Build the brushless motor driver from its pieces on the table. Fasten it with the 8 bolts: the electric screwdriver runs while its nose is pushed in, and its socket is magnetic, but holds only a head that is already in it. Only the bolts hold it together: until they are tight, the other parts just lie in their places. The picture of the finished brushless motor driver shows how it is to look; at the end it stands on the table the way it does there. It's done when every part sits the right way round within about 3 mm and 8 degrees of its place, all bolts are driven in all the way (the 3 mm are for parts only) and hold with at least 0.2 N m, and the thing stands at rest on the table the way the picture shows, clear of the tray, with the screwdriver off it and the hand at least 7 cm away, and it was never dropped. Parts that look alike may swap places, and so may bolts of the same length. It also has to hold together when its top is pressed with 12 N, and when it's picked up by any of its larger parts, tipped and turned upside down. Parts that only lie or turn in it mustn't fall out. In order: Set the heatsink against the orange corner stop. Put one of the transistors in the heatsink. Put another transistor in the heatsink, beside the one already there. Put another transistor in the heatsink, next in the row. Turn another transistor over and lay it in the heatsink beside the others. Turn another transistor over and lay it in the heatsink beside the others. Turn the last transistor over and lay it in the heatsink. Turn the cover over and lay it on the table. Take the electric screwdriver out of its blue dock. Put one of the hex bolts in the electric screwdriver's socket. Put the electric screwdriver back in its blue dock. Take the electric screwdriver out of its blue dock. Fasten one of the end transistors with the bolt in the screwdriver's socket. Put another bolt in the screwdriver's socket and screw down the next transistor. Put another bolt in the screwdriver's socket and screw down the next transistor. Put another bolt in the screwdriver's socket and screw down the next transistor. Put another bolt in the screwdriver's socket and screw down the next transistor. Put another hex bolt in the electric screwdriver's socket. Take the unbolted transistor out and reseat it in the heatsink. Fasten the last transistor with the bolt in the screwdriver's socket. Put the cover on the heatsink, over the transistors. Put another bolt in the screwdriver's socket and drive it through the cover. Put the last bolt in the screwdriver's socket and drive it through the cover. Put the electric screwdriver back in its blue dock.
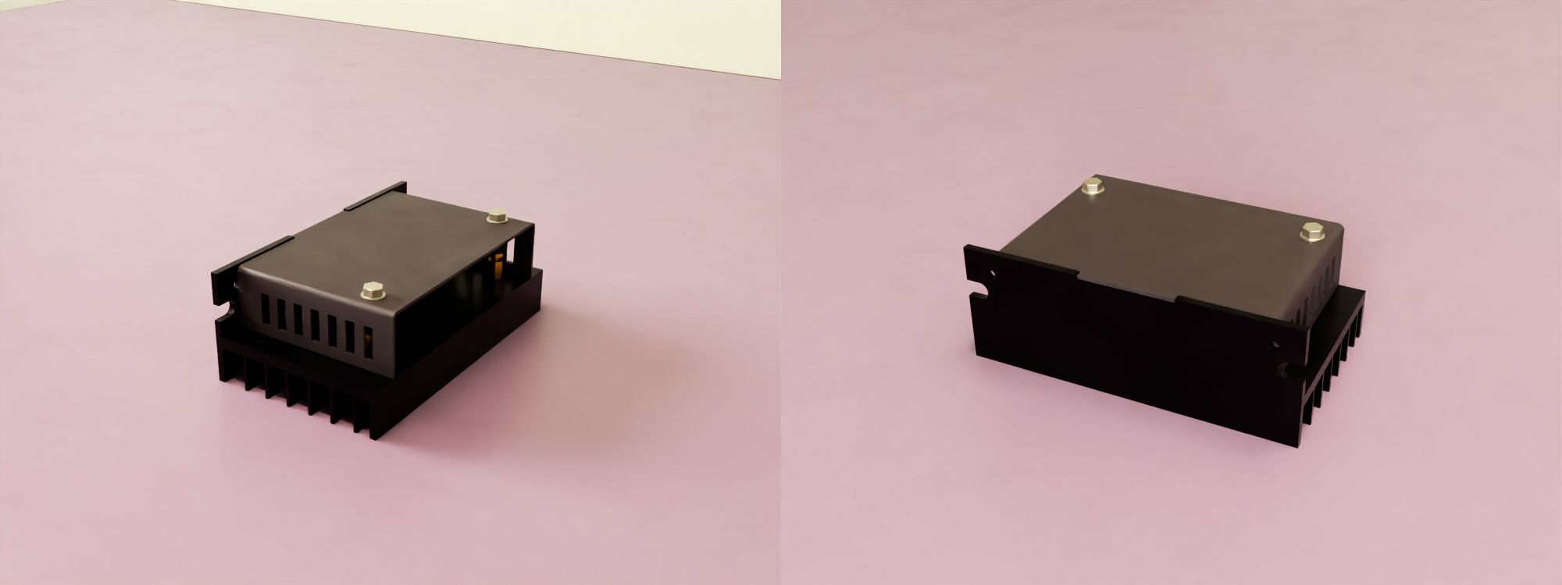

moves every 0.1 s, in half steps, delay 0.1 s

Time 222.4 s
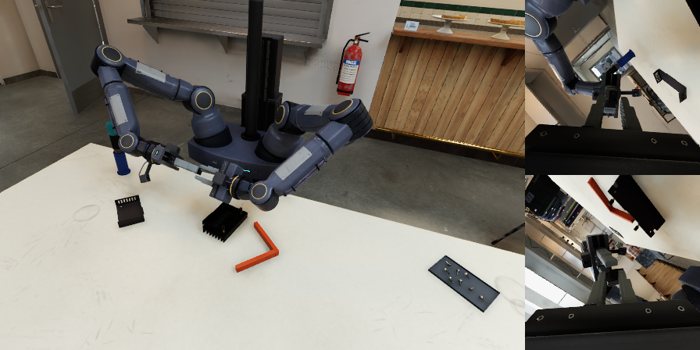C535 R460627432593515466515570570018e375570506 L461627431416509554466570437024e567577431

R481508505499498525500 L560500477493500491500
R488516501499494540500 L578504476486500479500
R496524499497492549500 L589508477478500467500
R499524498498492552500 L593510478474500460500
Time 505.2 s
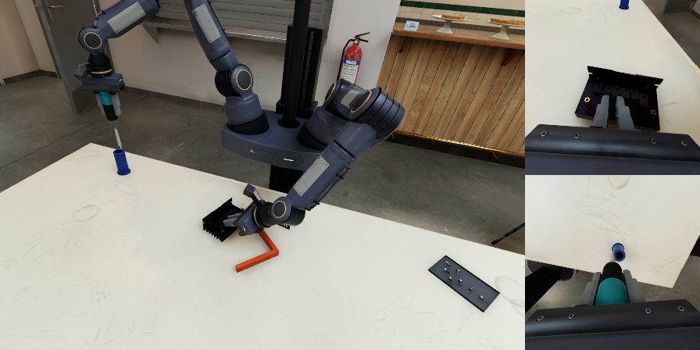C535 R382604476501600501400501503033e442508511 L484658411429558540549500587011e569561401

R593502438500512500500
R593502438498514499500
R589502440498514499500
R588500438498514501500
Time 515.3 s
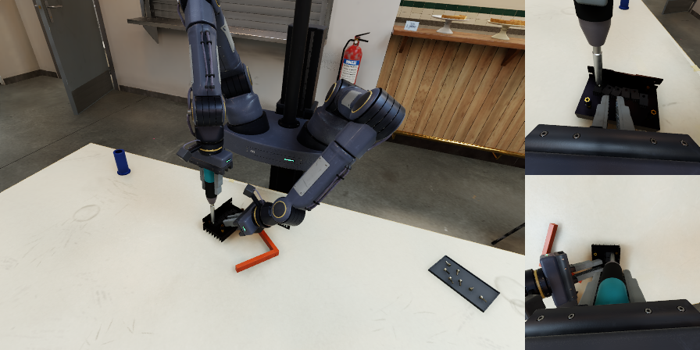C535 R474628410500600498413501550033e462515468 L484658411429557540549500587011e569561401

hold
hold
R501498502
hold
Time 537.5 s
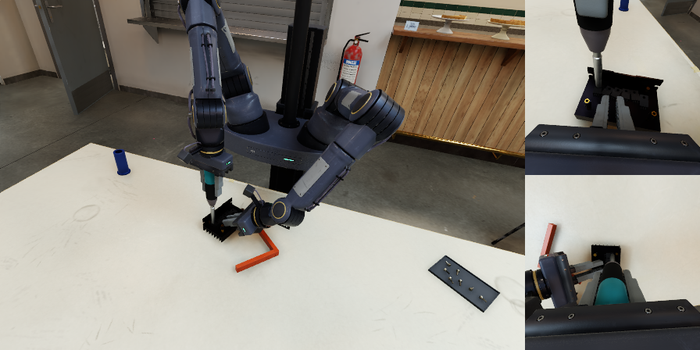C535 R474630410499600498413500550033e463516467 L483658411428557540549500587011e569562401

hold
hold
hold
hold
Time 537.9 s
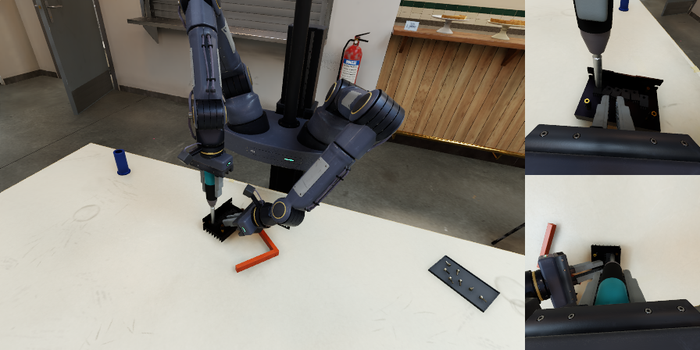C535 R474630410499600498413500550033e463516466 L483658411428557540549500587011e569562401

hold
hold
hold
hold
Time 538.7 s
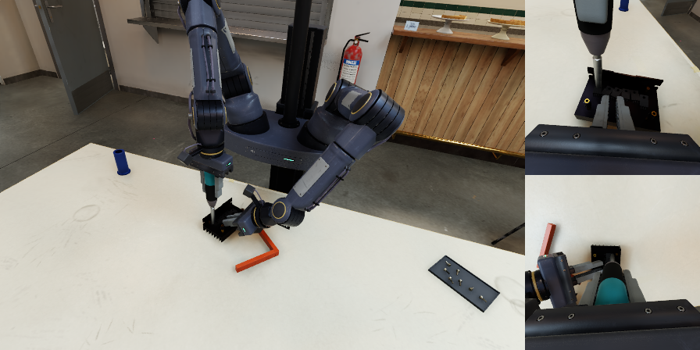C535 R474631410499600498413500550033e463517466 L483658411428556540549500587011e569562401

R499498504
R499496502
R499498502502502499500
hold
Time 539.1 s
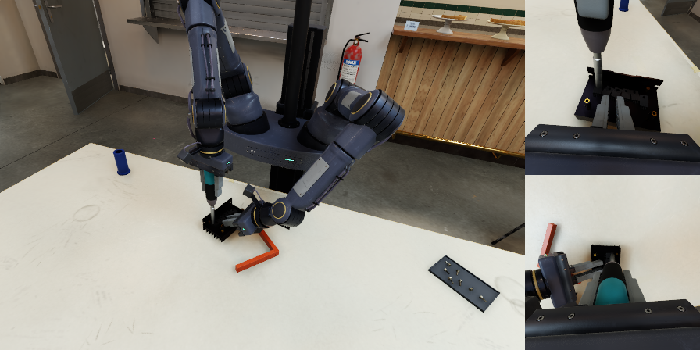C535 R474630411500600497413501549033e462516467 L483658411428556540549500587011e569562401

hold
hold
hold
hold
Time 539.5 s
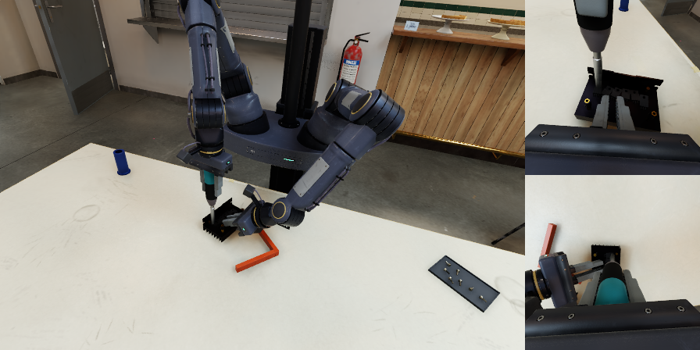C535 R473630410500600498413501550033e462516467 L483658411428557540549500587011e569562401

hold
hold
hold
hold
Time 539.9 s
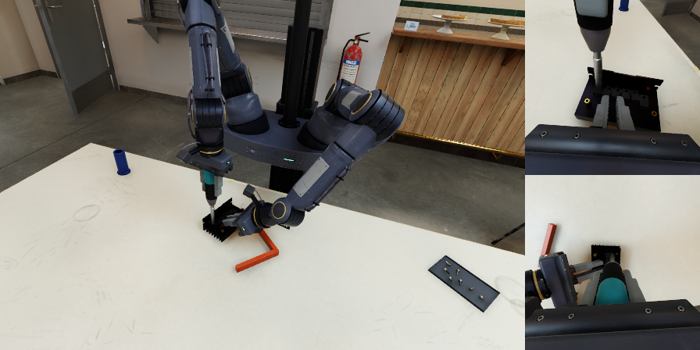C535 R473630410500600498413501550033e462516467 L483658411428557540549500587011e569561401

hold
hold
hold
hold
hold
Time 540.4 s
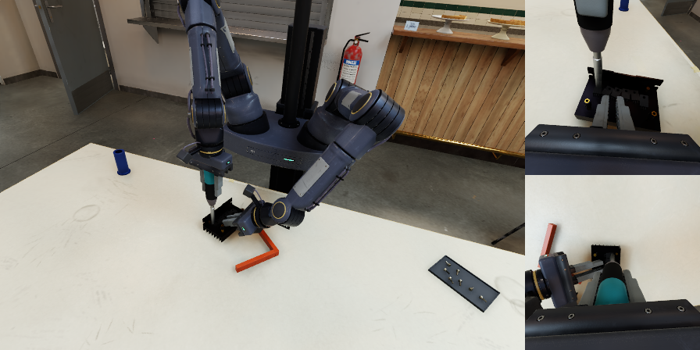C535 R473630410500600498413501550033e462516467 L483658411428557540549500587011e569561401

hold
hold
hold
hold
hold
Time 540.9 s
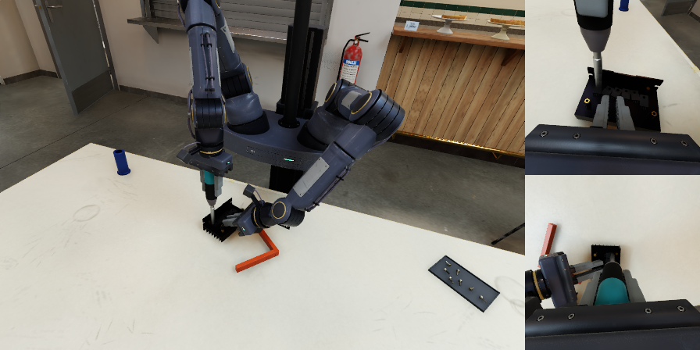C535 R473630410500600498413501550033e462516467 L483658411428557540549500587011e569561401

hold
hold
hold
hold
hold
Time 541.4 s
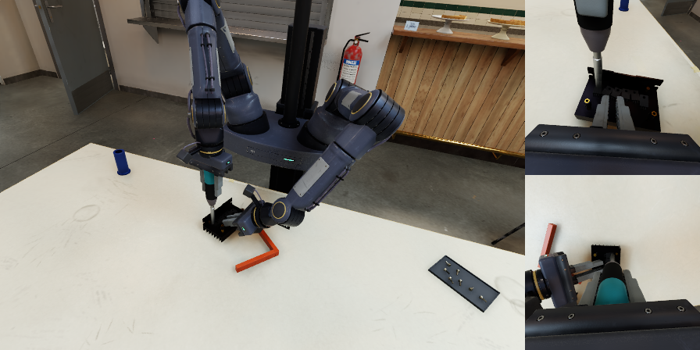C535 R473630410500600498413501550033e462516467 L483658411428557540549500587011e569561401

hold
hold
hold
hold
hold
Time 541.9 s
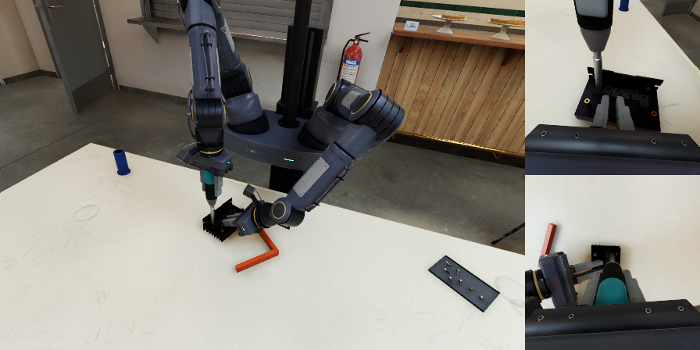C535 R473630410500600498413501550033e462516467 L483658411428557540549500587011e569561401

hold
hold
hold
hold
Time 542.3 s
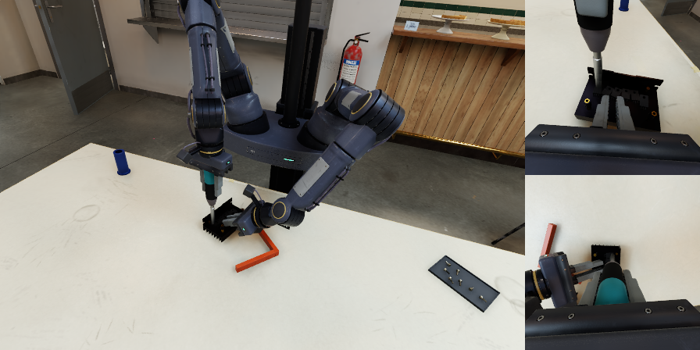C535 R473630410500600498413501550033e462516467 L483658411428557540549500587011e569561401

hold
hold
hold
hold
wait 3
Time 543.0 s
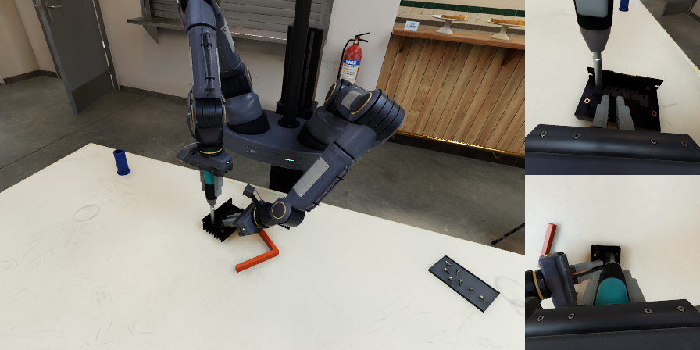C535 R473630410500600498413501550033e462516467 L483658411428556540549500587011e569562401

hold
hold
hold
hold
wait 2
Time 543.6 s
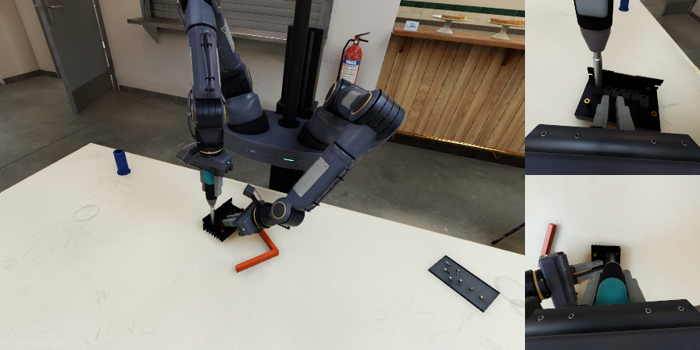C535 R473630410500600498413501550033e462516467 L483658411428557540549500587011e569562401

hold
hold
hold
R501502502
R501506502
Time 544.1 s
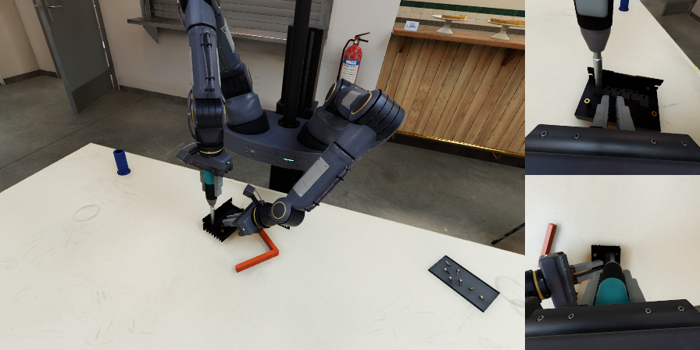C535 R473630410500600498413501550033e462516467 L483658411428557540549500587011e569562401

R501508502
R501510502
hold
hold
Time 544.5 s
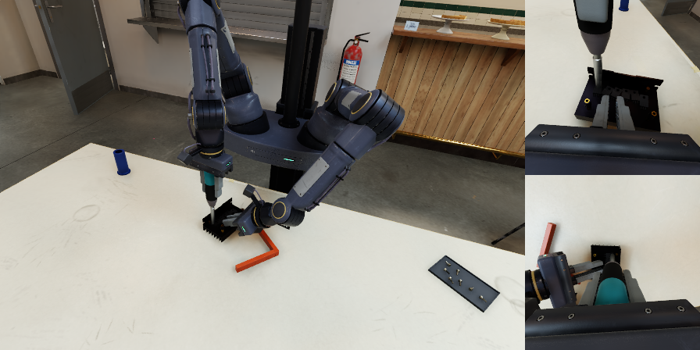C535 R474631410499600498413501549033e463517466 L483658411428557540549500587011e569562401

R501502502
R501496502
R501494502
hold
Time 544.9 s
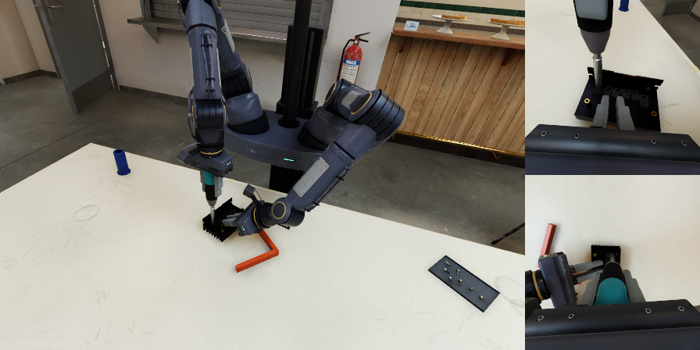C535 R474630410499600498413501550033e463516466 L483658411428556540549500587011e569562401

hold
hold
hold
hold
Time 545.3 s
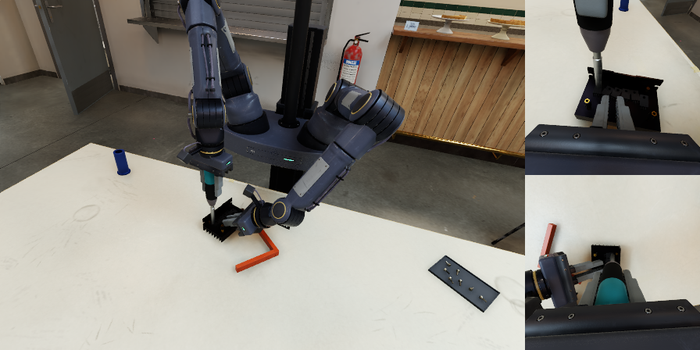C535 R474630410499600498413500550033e463516467 L483658411428556540549500587011e569562401

hold
hold
hold
hold
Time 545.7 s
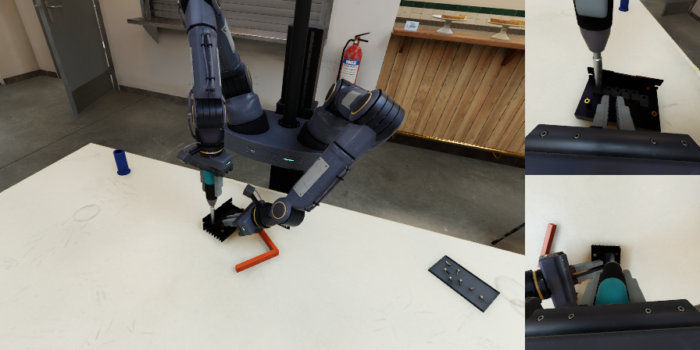C535 R474630410499600498413500550033e463516467 L483658411428557540549500587011e569561401

hold
hold
hold
hold
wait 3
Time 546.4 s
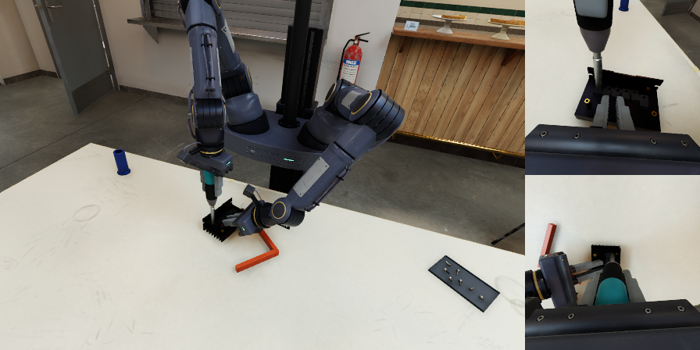C535 R474630410499600498413500550033e463516467 L483658411428557540549500587011e569561401

hold
hold
hold
hold
hold
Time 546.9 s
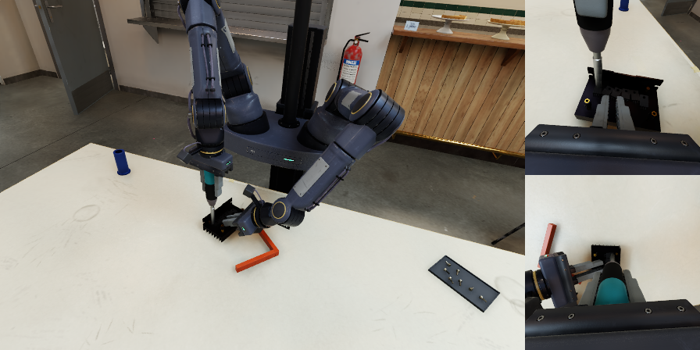C535 R474630410499600498413500550033e463516467 L483658411428557540549500587011e569561401

hold
hold
hold
hold
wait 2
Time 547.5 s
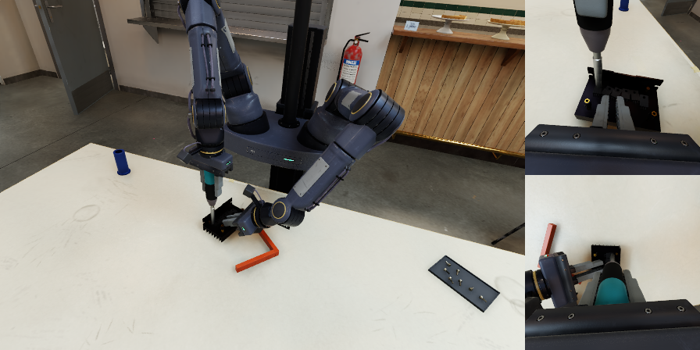C535 R474630410499600498413500550033e463516467 L483658411428557540549500587011e569561401

hold
hold
hold
hold
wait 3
